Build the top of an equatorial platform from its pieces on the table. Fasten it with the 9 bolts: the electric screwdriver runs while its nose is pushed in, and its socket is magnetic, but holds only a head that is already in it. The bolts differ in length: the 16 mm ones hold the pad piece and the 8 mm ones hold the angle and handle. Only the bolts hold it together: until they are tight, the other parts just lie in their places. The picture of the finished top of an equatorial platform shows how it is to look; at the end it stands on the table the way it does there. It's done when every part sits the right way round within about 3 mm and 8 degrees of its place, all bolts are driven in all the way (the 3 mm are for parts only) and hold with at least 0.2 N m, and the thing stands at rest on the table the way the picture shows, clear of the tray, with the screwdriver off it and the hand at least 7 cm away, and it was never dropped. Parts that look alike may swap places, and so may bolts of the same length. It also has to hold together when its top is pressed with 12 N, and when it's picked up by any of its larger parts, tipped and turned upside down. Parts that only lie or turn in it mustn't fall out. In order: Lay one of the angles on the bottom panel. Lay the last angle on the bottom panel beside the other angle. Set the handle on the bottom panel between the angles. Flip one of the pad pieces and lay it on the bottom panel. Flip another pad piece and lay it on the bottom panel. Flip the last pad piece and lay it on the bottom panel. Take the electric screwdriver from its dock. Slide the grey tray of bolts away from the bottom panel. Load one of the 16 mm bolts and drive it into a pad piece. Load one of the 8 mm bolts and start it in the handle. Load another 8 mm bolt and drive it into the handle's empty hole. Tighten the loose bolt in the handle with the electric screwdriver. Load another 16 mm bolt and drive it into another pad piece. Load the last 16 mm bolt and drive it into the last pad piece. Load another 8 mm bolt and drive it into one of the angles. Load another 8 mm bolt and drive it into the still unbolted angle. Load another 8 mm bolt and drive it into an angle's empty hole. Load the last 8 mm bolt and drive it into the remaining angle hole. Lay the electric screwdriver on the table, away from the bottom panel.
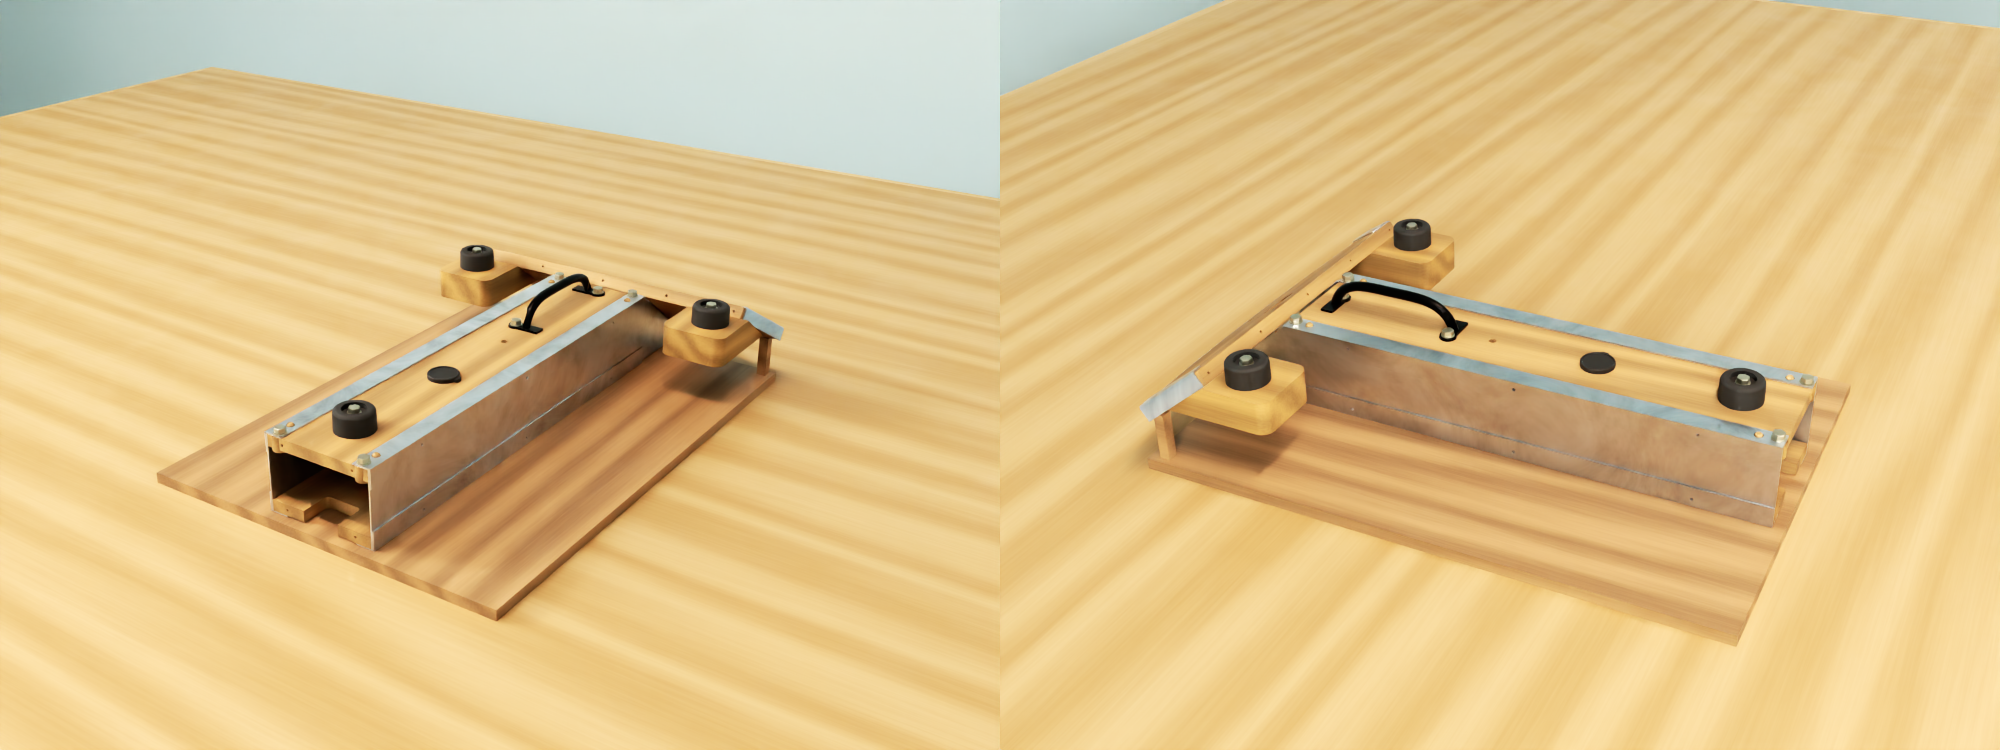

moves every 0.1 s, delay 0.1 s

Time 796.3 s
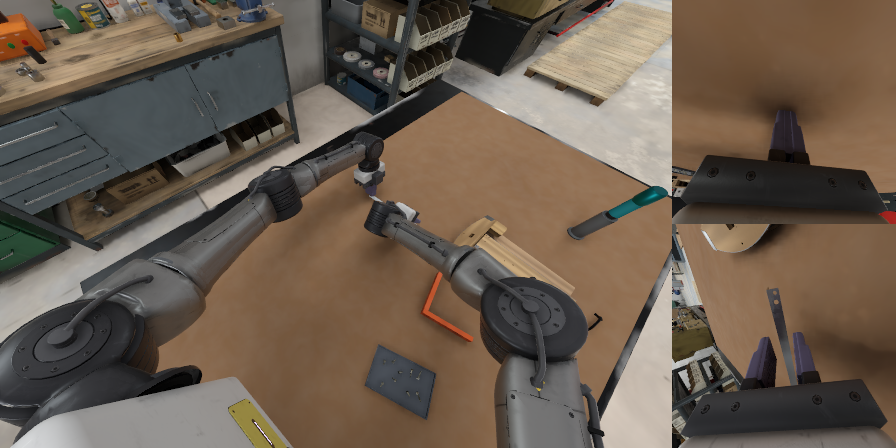C560 R560651334566568530456569442024e564582255 L533662374517596480579499562000e467604327 E540560

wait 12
R500501499500500500496
hold
hold
hold
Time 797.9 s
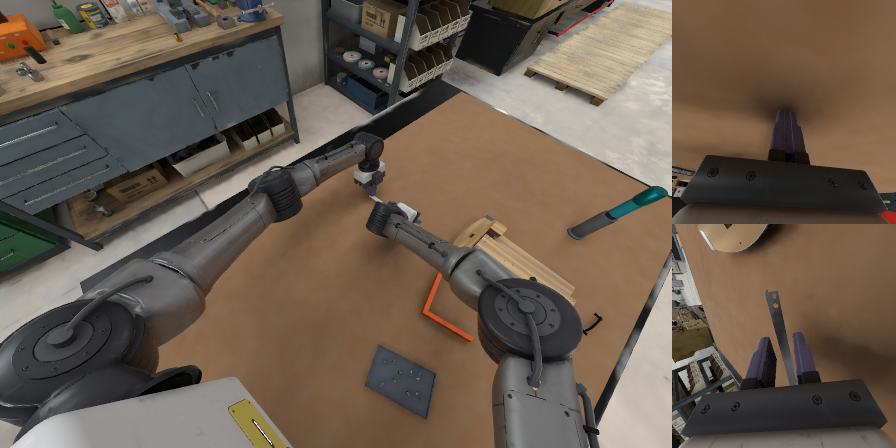C560 R561652335566568531456569443024e564583255 L533662374517596480579499562000e468604327 E540560

hold
R499500499500500500496
hold
R499500499500500500496
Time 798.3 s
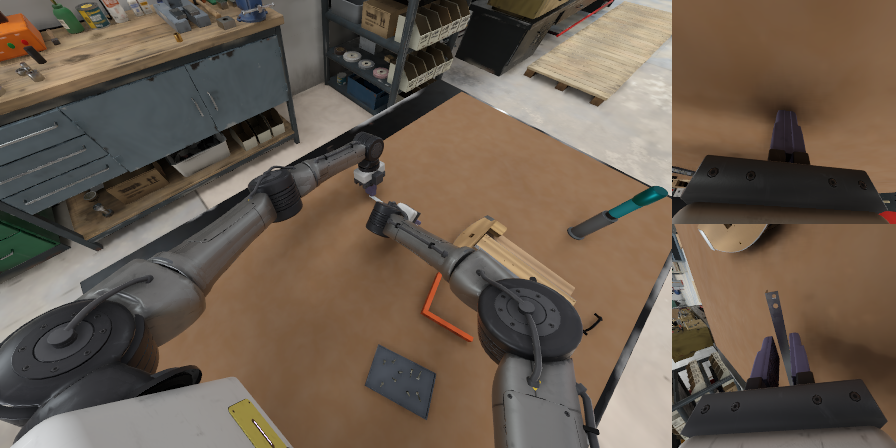C560 R561652335566568531456569443016e564583255 L533662374517596480579499562000e468604327 E540560

hold
R500501499500500500497
hold
R500501499499500500497
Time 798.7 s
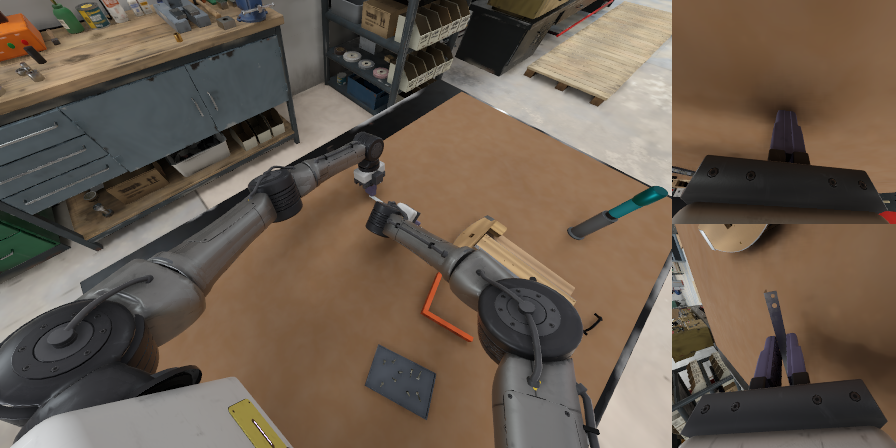C560 R561652335566568531456569443010e564583255 L533662374517596480579499562000e468604327 E540560

hold
hold
R499501498500500500500
hold
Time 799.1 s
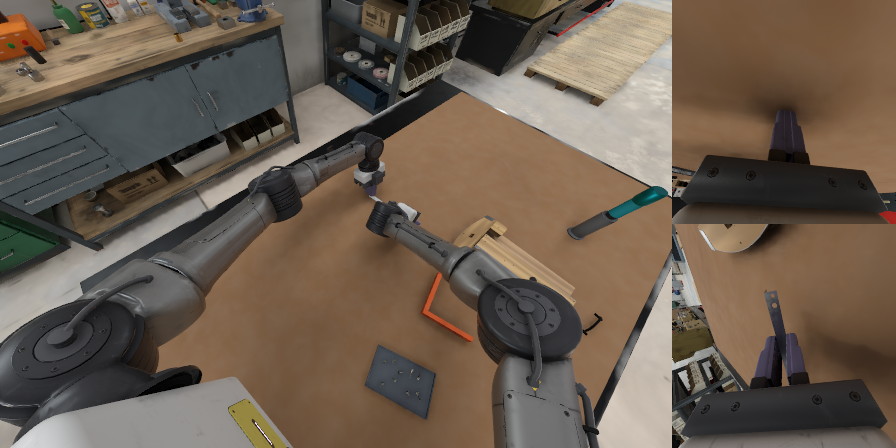C560 R561652335566568530456569443010e564583255 L533662374517596480579499562000e468604327 E540560

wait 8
L498503498
L497499499
L496492501
L496484504
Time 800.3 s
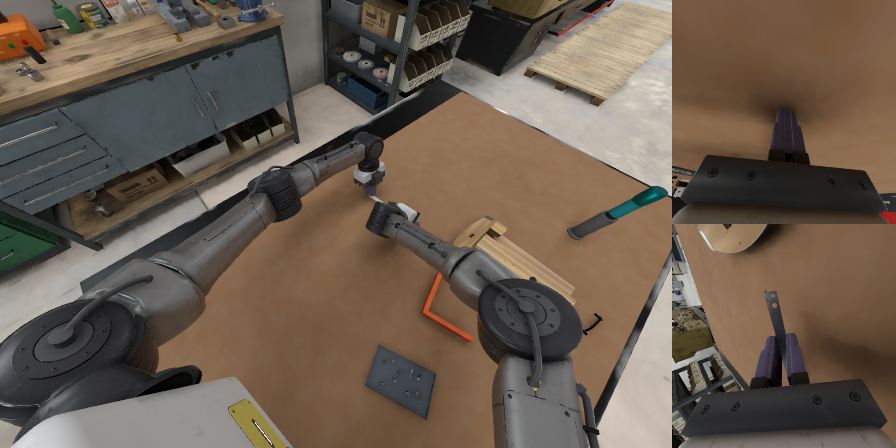C560 R561652334566568531455569443010e564583255 L533662373517597480579499562000e467604328 E540560

L496476506
L496473507
L495474507
L495477505
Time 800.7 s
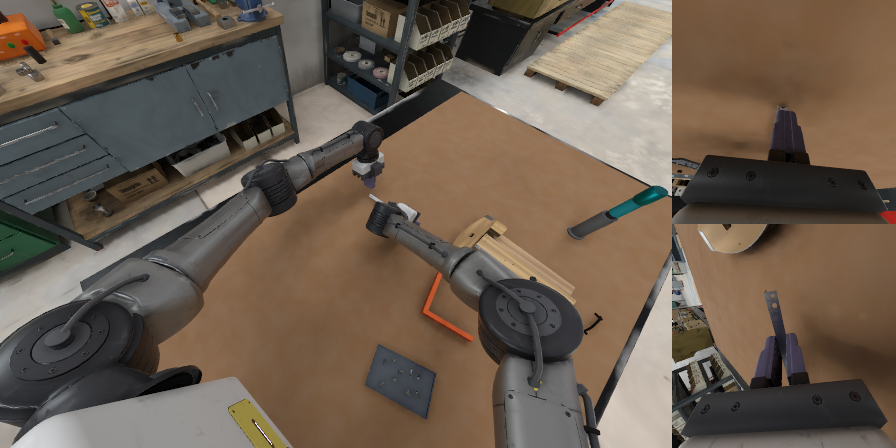C560 R561652334566568531455569443010e564583255 L531652376517597480579499562000e464601330 E540560

L497482503
L498489502
L499495501
hold
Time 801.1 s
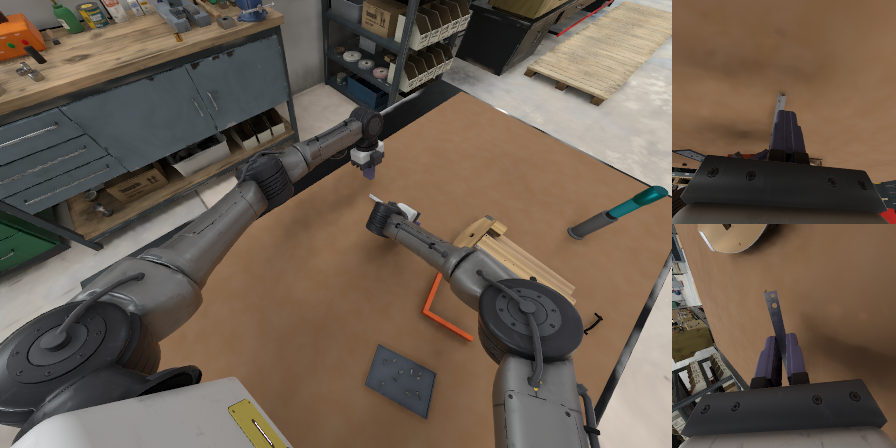C560 R561652334566568531455569443010e564583255 L530644378517597480579499562000e462598332 E540560

hold
hold
hold
hold
L500500500
hold
hold
hold
R500500500
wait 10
R500498500 L500497500
R500496500 L500494499
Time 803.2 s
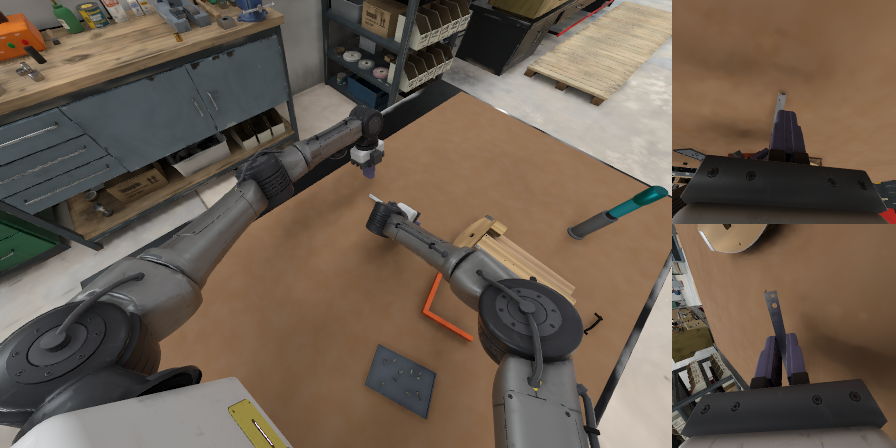C560 R561652334566568531456569443010e564583255 L529644378517597480579499562000e463597332 E540560

R500490500 L499489499
R501485500 L498486497
R504482496500500501500 L494484492
R508482491500501502500 L490484485501499501500e474500506
